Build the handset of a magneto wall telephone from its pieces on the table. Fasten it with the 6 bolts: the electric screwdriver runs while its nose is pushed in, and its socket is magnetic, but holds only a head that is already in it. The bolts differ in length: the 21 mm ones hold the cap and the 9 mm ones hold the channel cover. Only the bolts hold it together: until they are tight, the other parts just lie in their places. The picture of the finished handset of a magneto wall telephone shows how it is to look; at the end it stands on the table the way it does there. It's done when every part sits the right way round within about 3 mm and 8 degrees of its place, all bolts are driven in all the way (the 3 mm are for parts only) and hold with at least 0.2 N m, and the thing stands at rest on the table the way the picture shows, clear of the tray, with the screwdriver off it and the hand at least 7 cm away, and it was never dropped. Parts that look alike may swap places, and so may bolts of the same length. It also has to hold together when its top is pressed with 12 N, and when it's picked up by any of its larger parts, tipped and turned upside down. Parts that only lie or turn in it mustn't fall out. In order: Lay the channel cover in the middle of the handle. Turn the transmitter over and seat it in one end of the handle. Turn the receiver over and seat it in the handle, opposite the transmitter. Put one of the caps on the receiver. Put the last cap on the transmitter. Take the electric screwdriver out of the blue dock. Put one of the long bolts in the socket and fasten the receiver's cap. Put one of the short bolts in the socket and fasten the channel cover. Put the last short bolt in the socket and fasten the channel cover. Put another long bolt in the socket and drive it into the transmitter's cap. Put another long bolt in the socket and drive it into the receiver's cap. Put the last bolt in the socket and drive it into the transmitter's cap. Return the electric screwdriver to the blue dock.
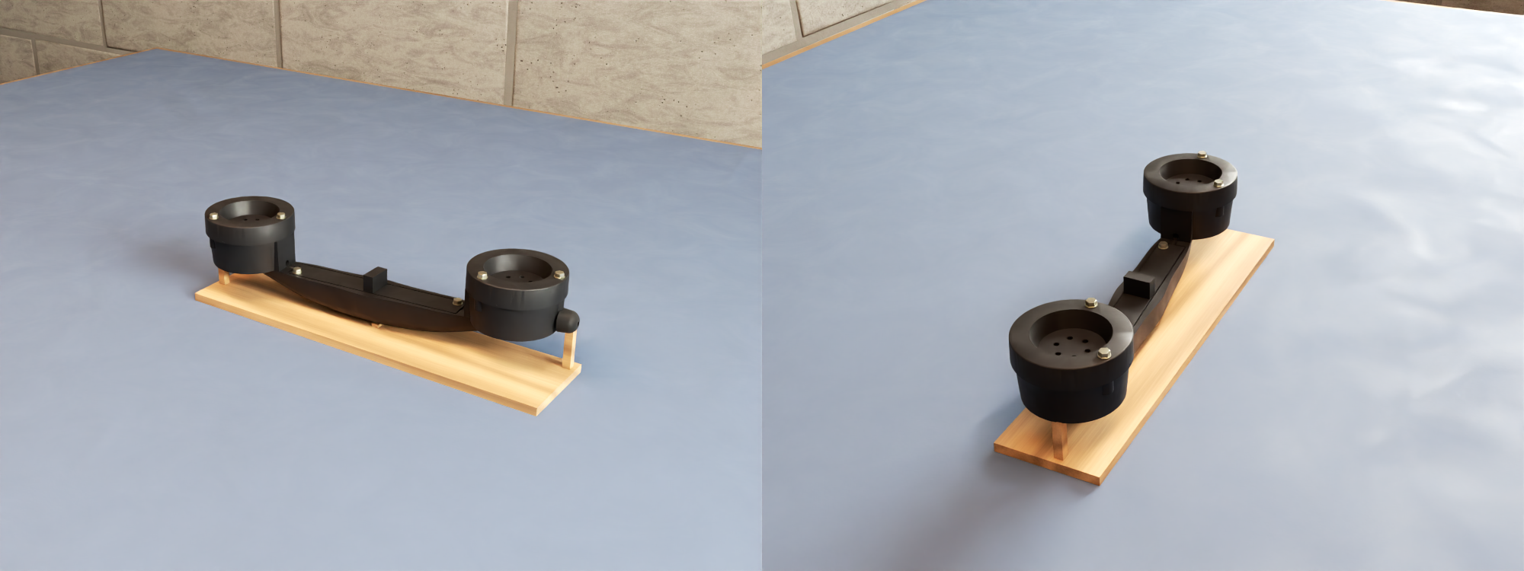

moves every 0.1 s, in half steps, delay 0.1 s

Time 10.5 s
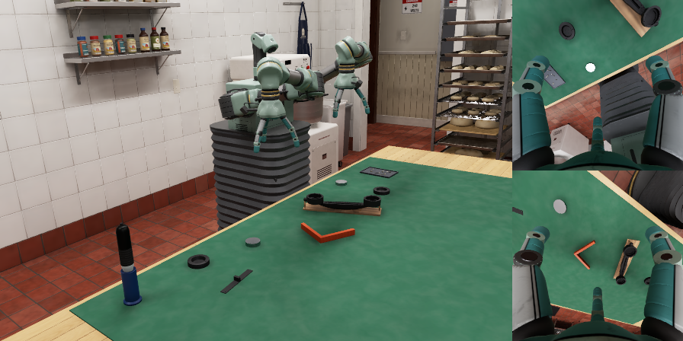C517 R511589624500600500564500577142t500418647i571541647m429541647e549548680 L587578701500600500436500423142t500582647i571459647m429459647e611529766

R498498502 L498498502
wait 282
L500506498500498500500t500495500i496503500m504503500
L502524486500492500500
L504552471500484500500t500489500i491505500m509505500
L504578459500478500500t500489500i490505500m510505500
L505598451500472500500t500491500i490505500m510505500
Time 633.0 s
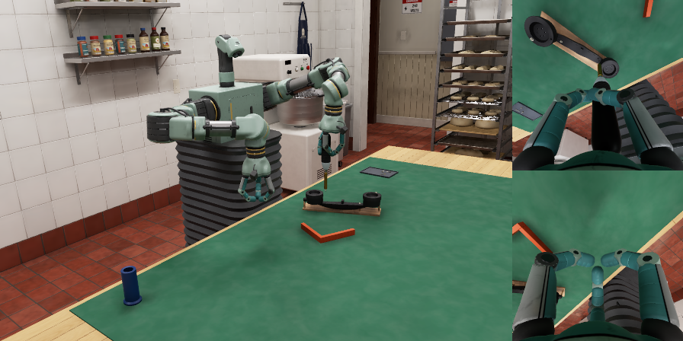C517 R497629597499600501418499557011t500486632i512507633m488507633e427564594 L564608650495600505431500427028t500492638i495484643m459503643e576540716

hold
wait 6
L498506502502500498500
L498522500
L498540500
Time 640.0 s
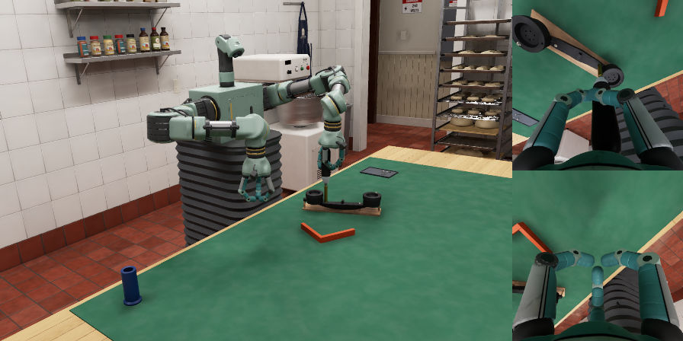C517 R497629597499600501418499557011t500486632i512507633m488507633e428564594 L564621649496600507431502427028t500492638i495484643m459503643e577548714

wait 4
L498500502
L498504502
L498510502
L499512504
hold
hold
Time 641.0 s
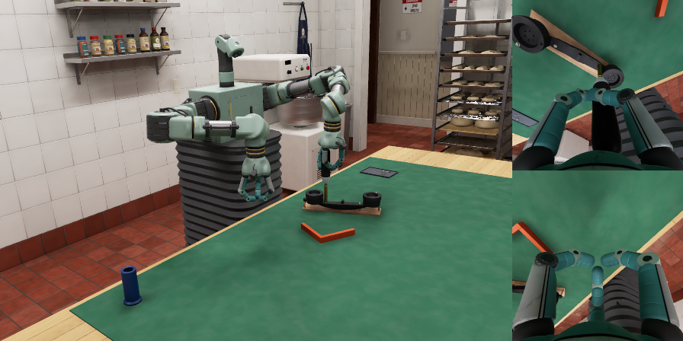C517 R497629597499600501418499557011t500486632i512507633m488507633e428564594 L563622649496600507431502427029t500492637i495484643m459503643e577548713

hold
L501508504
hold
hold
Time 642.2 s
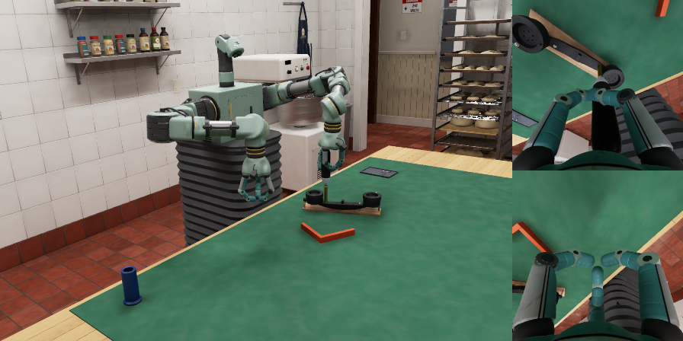C517 R497629597499600501418499557011t500486632i512507633m488507633e428564594 L564623649496600507431502427029t500492637i495484643m459503643e577549713

L499508504
hold
hold
L499508504
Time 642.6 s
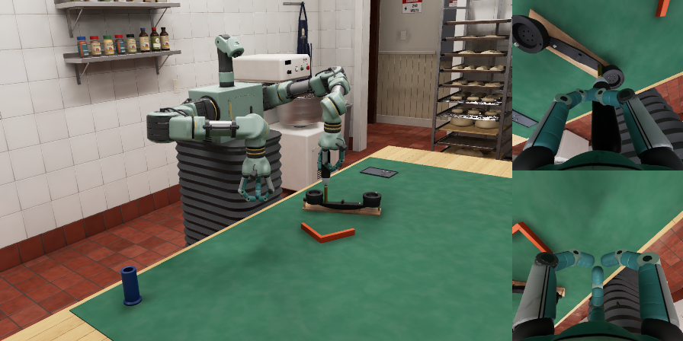C517 R497629597499600501418499557011t500486632i512507633m488507633e428564594 L564623649496600507431502427029t500492637i495483643m459503643e577549713

hold
hold
hold
hold
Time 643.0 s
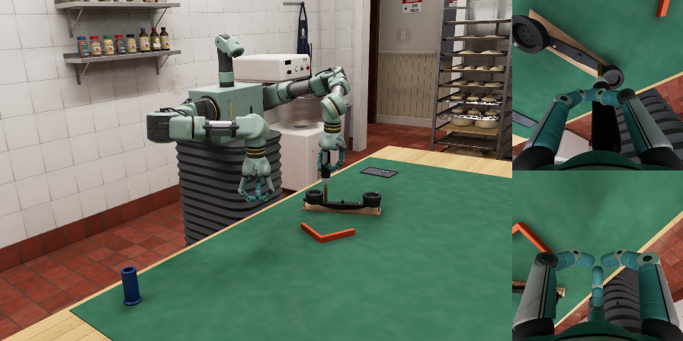C517 R497629597499600501418499557011t500486632i512507633m488507633e428564594 L564623649496600507431502427029t500492637i495483643m459503643e577549713

L499508504
hold
hold
hold
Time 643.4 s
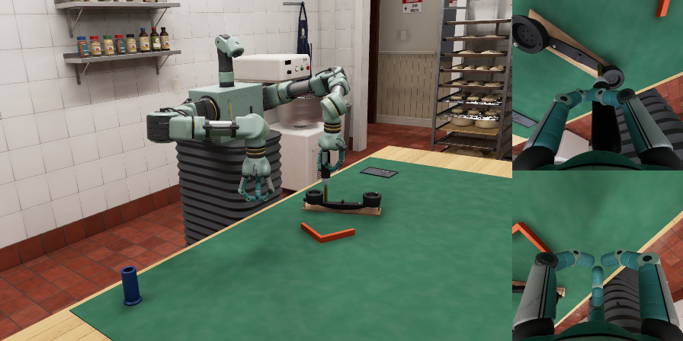C517 R497629597499600501418499557011t500486632i512507633m488507633e428564594 L564623649496600507431502427029t500492637i495483643m459503643e577549713

L501508504
hold
hold
hold
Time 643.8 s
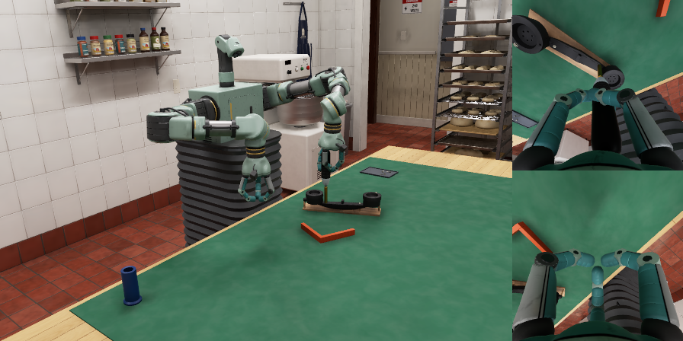C517 R497629597499600501418499557011t500486632i512507633m488507633e428564594 L564623649496600507431502427029t500492637i495483643m459503643e577549713

hold
hold
hold
L500506502
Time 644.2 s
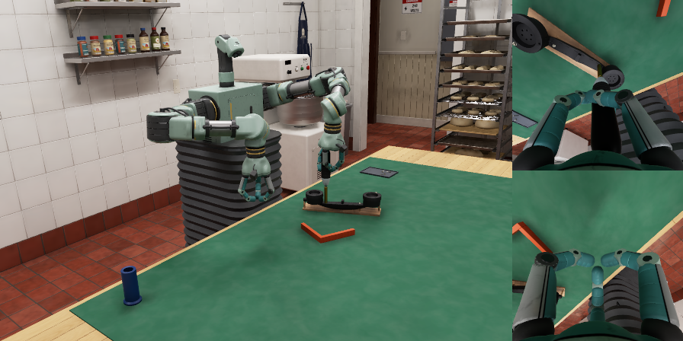C517 R497629597499600501418499557011t500486632i512507633m488507633e428564594 L563624649496600507432502427033t500488635i493480642m460504642e577549713

hold
Lt500492493
hold
hold
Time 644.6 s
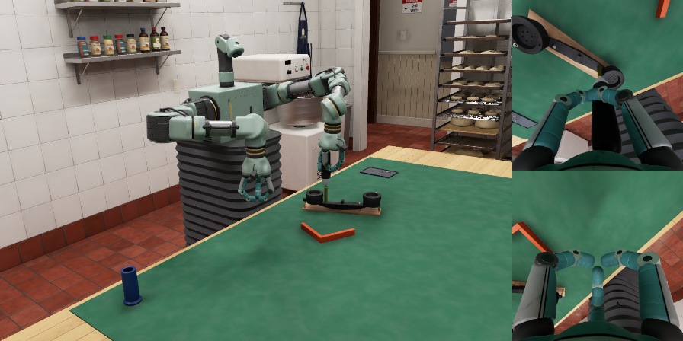C517 R497629597499600501418499557011t500486632i512507633m488507633e428564594 L564623649496600506431502427030t500491637i494482642m459503643e577549713

hold
hold
hold
hold
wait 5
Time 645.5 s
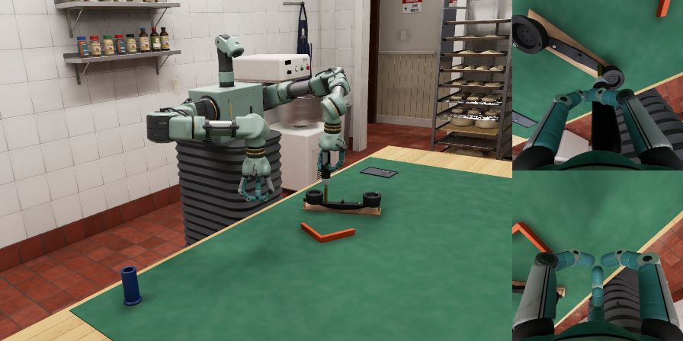C517 R497629597499600501418499557011t500486632i512507633m488507633e428564594 L564624649496600507431502427030t500491637i494482642m459503643e577549713

L498502502
L498496502
L501494510492500501500
L505494523482500503500
L509496537473500506500
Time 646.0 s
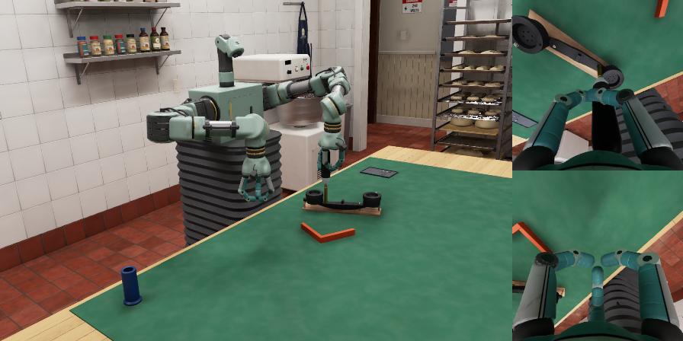C517 R497629597499600501418499557011t500486632i512507633m488507633e428564594 L564623649496600505431501427030t500491637i495483642m459503643e577549713

L511498545469502507500
L509500547467500507500
L507502548467500507500e552522596
L506502542471500506500
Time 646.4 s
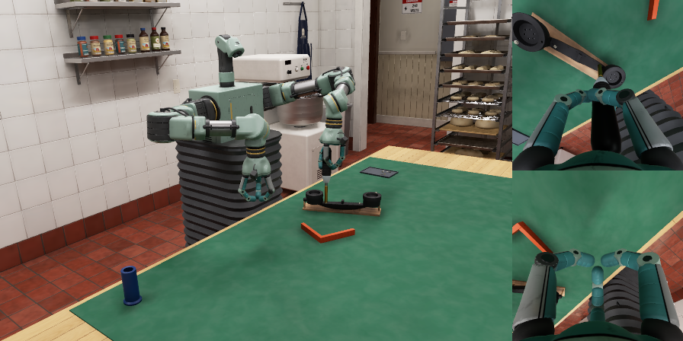C517 R497629597499600501418499557011t500486632i512507633m488507633e428564594 L565622655492599488431486429030t500491637i495483642m458503643e586550727

L505502534475500506500
L503498522
L502492514
L501482506
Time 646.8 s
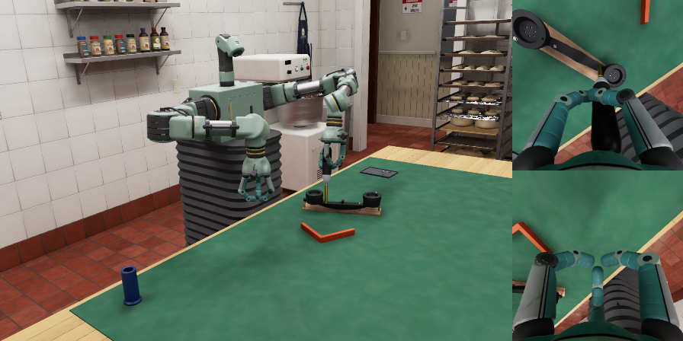C517 R497629597499600501418499557011t500486632i512507633m488507633e427564594 L566623660489596475432474431030t500491637i495483642m458503643e592554740

L499472504
L499462504
L499456504
L501454504
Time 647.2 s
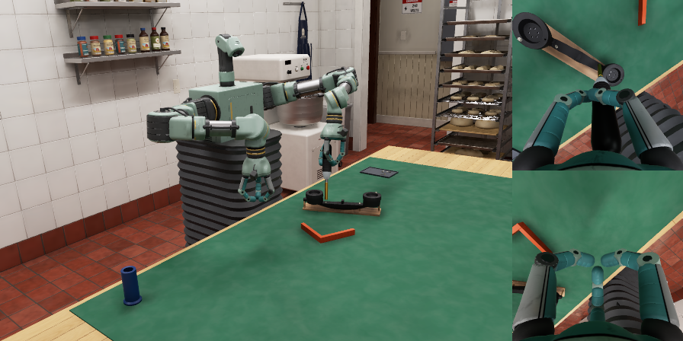C517 R497629597499600501418499557011t500486632i512507633m488507633e427564594 L566619660489596475432474431030t500491637i495483643m458503643e592552742

L501456504
L501468504
hold
hold
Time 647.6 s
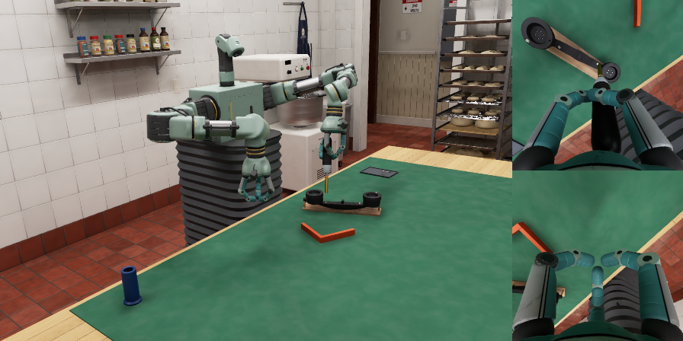C517 R497629597499600501418499557011t500486632i512507633m488507633e427564594 L566613660489596475432474431030t500491637i495483643m458503643e592548743

hold
hold
hold
L498494502
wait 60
L504494514
L515488532502496502500
R508498511500502500500 L527482559506490501500
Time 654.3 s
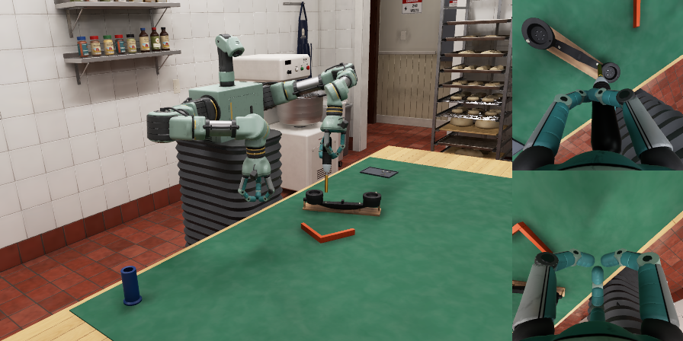C517 R497629597499600501418499557011t500486632i512507633m488507633e427564594 L566613660489596475432474431030t500491637i495483643m458503643e592548743

R522500527500506500500 L540474583512484500500
R541504549500510500500 L551472604516480500500
R560506568500514500500 L564468618518476499500
R573508582498518500500 L567466628518474497500
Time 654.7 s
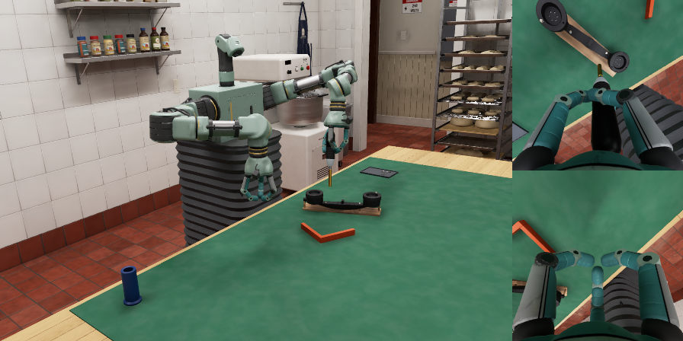C517 R500629600499600501419499559011t500486632i512507633m488507633e431564593 L572610672491597479437478425030t500491637i495483643m458503643e593545753

R582508589500520500500 L568460634518474497500
R584506591500520500500 L564458634518474497500
R584502591500520498500 L561460631518476497500e483474595
R584500591500520498500 L558462623518476495500
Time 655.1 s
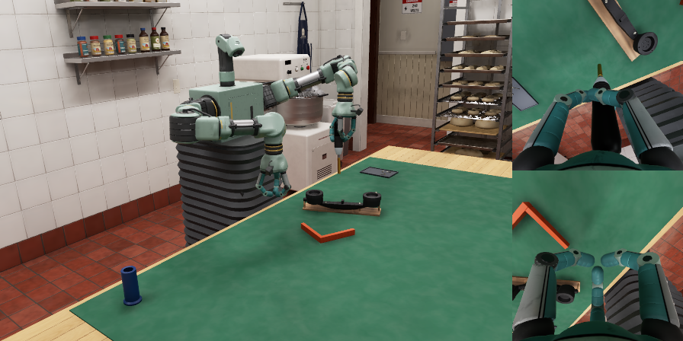C517 R513631613499600501426499567011t500486632i512507633m488507633e447566593 L584604693495599487449486415030t500491637i495483643m459503643e593541771

R584502593500522498500 L552466612518478495500
R586504593500522500500 L544468595514482496500
R584504595500520500500 L533474576512486496500
R580506594500520500500 L522480553508490497500
